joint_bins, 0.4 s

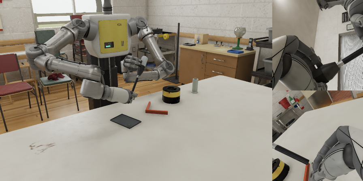R joints 48 62 -55 89 141 -47 1, 608 -182 180, -48 78 -40, 87 48 -10, 0, tips 19 45 122, 20 56 123, 7 49 67, -11 46 60. L joints 39 15 -72 105 -67 -66 30, 569 -99 300, 98 20 -2, -17 81 -57, 27, tips 15 -26 134, 25 -70 135, 6 -70 135, -11 -69 132. Torso joints 735. Base. Camera 1480 -739 583, -78 52 -35, 56 83 -2

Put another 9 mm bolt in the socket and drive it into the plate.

128 128 128 128 128 128 128 0 128 128 127 128 128 128 128 128 128 128 128 128 129 127 128 126 128 129 130 30 128 128 128 128 128 128 128 128 128 128 128 128 128 128 128 128
